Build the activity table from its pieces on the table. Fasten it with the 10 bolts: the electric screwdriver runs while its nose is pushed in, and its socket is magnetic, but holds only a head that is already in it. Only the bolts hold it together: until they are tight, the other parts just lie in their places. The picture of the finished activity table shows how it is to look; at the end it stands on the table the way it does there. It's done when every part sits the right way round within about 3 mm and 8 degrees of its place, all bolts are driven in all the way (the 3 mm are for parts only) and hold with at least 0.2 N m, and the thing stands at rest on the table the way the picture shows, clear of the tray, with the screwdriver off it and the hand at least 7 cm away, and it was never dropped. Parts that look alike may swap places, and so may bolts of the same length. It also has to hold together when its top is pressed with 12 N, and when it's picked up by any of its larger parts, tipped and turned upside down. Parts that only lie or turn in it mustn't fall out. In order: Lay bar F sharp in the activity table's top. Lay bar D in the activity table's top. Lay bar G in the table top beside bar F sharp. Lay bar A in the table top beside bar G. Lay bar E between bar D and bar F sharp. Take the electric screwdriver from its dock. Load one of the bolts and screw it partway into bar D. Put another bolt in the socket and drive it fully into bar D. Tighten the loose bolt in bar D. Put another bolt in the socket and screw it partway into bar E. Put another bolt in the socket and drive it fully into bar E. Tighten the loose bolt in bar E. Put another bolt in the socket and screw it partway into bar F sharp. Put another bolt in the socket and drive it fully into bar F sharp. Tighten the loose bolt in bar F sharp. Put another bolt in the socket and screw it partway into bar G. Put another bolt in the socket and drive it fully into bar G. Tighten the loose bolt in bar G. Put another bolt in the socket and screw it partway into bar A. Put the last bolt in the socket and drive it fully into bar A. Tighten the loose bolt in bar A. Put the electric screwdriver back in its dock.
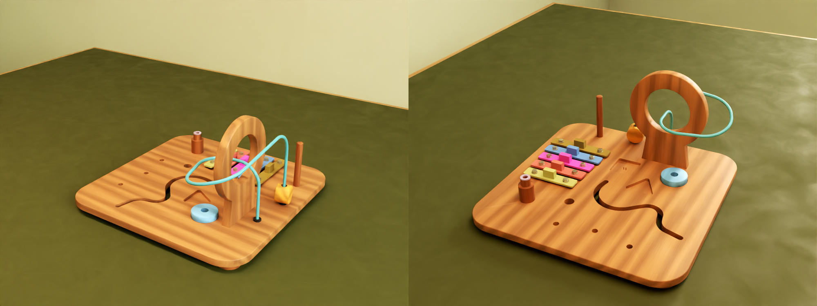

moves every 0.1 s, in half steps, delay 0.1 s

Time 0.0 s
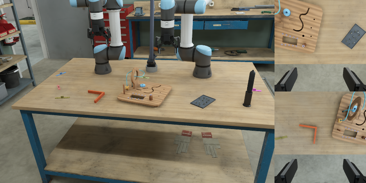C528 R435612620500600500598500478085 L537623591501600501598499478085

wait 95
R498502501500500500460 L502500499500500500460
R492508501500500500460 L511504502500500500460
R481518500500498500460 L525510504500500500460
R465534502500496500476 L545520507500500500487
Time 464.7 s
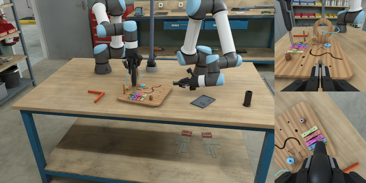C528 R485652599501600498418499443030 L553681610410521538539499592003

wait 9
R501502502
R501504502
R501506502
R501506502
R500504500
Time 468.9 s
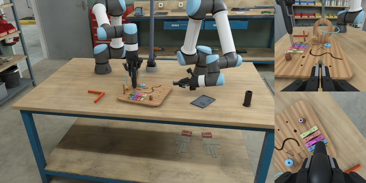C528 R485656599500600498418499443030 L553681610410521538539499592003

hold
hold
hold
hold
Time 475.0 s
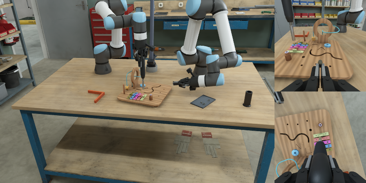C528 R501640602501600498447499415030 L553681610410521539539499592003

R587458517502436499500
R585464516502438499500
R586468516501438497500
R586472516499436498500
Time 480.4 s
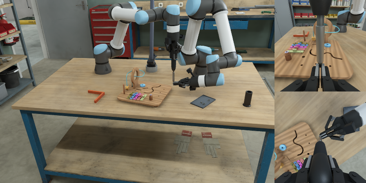C528 R549635611502600501558499418030 L553681610410521538539499592003

R500500500500538500500
R500500500500538500500
R500500500500538500500
R500498500500538500500
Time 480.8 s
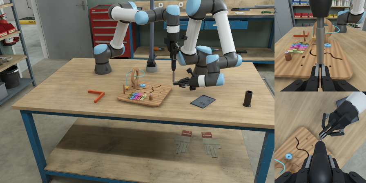C528 R549635611502600501532500405030 L553681610410521538539499592003

R500496500500538500500
R500496500500540500500
R500496500500540500500
R500496500500538500500
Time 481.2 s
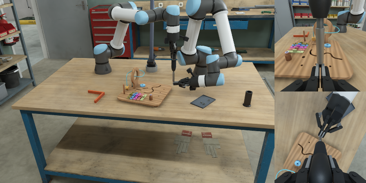C528 R549635611502600501499501400030 L553681610410521538539499592003

R501496502500538500500
R501498502498538501500
R500498500500538500500
R500496500500540500500
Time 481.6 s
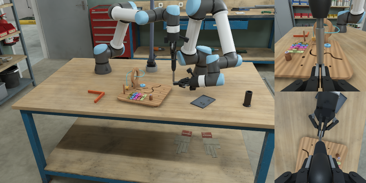C528 R549635611502600500474501403030 L553681610410521539539499592002

R500496500500540500500
R500498500498532501500
R499498498500518500500
R499500498500502500500
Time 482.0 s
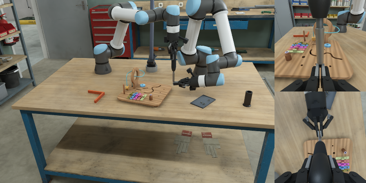C528 R549635611502600501450502413030 L553681610410521538539499592003

R500500500498490501500
R500500500498486501500
hold
hold
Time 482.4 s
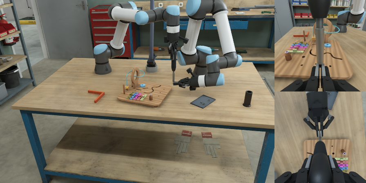C528 R549635611502600501455502411030 L553681610410521538539499592003

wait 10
L501500502500500500514
L501500502500500500506
hold
hold
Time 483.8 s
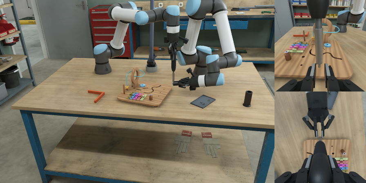C528 R549636611501600501455501410030 L553681610410521538539499592019

hold
hold
hold
hold
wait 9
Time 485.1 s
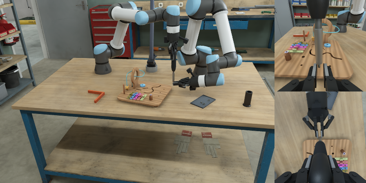C528 R549636611502600501455501410030 L553681610410521538539499592012

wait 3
R500496500 L503500497
R500486500 L512500493
R497478499 L526500489498500501500
R489474498500502500500 L539502484489502500500
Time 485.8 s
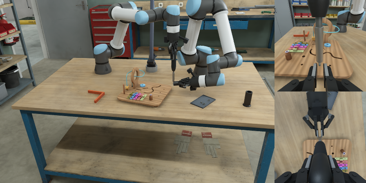C528 R549634611502600500455501410030 L555681610410521538539500592012

R477480496500506500500 L544506480475506496500
R458494490500510500500 L540508481455512493500
R437512485500516500500 L536510483442518491500
R420522480500520500500 L534510483439522490500
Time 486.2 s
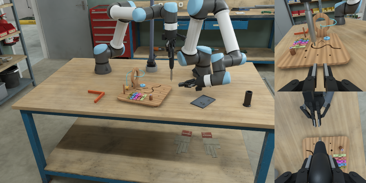C528 R542632609502600500450501413030 L564683605413533537545521587012

R411524477498522501500 L536510481438526488496
R406524476498524501500 L536510481438530486500
R406524476498524501500 L534510481440534486500
R406526476499522503500 L534510481442536487500
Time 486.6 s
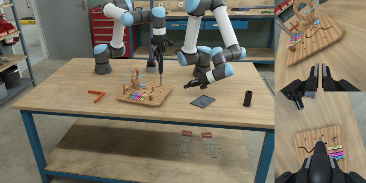C528 R525637605502600500438501422030 L571685602422553534560548563006

R407524478499522503500 L534510481444538486500
R412524479500522500500 L536510481447540483500
R420520480500520500500 L536510481449544482500
R434520483499516503500 L536510483451548482500
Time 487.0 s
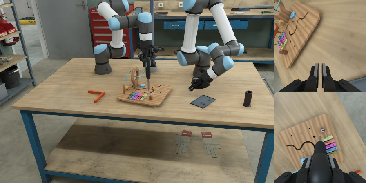C528 R505643600502600499426500433030 L578687598437572528577560521006

R448516487499512503500 L534512483455550480500
R464514490500510500500 L536510481458550479500
R476510494500506500500 L536508481460552478500
R484510497498504501500 L536508481464554477500
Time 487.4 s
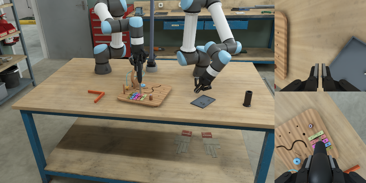C528 R493647597501600499419500441030 L586690594456587520583548472006

R488510496 L536508481468556476500
R493512498500502500500 L536508483470558475500
R496510499 L534510483473556473500
L532510484478554474500
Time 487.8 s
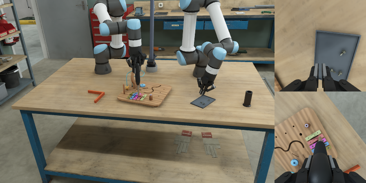C528 R490650597501600498418500443030 L594691590477597511568524430006

L527512486483548476500
L521514488488536479500
L514516493493524486500
L508516497497514491500
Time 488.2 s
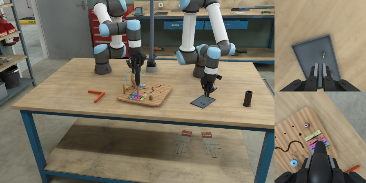C528 R490650596501600498418500443030 L601694586497600502540503408006

L504514499498506494500
L502508499
hold
hold
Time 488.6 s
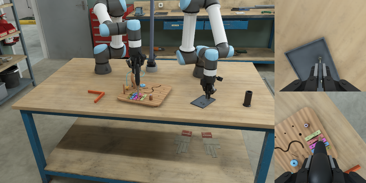C528 R490650597501600498418500443030 L602697586501600501536501407006

hold
hold
hold
hold
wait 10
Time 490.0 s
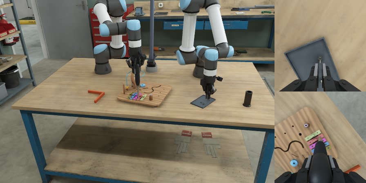C528 R490650597501600498418500443030 L602697586501600501536501407006

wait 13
R500500500 L498500501500502500500
R500502500 L497506499500504500500
R500504500 L497510499500506500500
R500506500 L498512501
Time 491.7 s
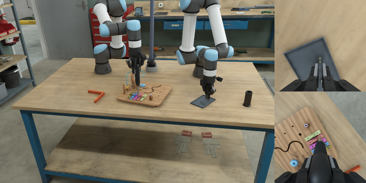C528 R490651596501600498418500443030 L601698586501600501534501406006

R500506500 L500512500
R500504500 L500510500500502500500
R500502500 L500508500
R500502500 L501506502
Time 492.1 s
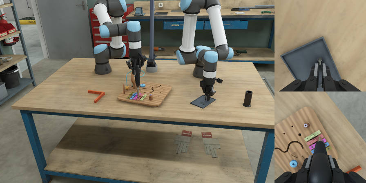C528 R490652596501600498418500443030 L601700586501600501532501405006

R500502500 L501506502
L500504500
L500504500
hold
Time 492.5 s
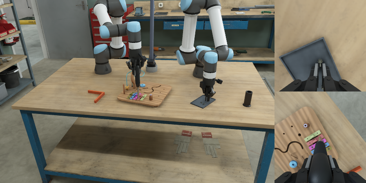C528 R490653596501600498418500443030 L601701586501600501532501405006

hold
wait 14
L500500500500500500494
R500502500
R500504500
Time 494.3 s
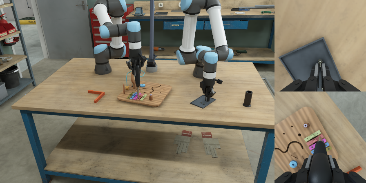C528 R490653596501600498418500443030 L601701586501600501532501405003

R500504500
R500502500
R500502500
hold
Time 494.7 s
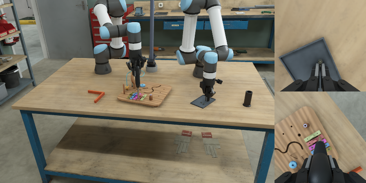C528 R490654596501600498418500443030 L601701586501600501532501405003

R500500500
R500502500
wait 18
L500494500
R500504500 L500484500
R500508500 L498474501501496504500
R500510500 L493466505503488508500
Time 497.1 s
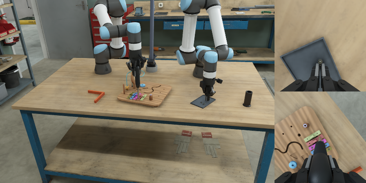C528 R490654596501600498418500443030 L601700586501600501532501405003

L484464508507474512500
L474476511511460519500
R500508500 L468488516518450525500
L464494519522444526500
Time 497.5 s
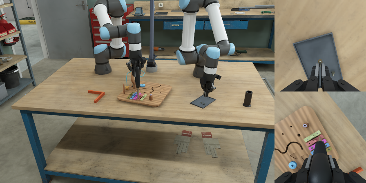C528 R490655596501600498418500443030 L597693588489599506552511416003

L463492520526444525500
L462492518528446526500
L462492518530446525500
L463492520536446523500
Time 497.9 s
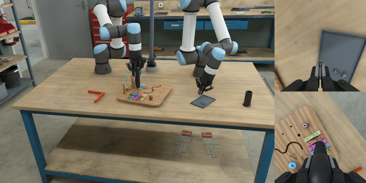C528 R490655596501600498418500443030 L590691592470594514575532443003

L462492518537448521500
L462492518541450519500
L464492517543452519500
L464492519545454518500
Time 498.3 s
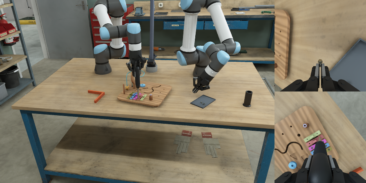C528 R490655596501600498418500443030 L582689596450584522584553487003

L463492520548456516500
L462492518550458516500
L464492517552462515500
R500502500 L464490519556464514500
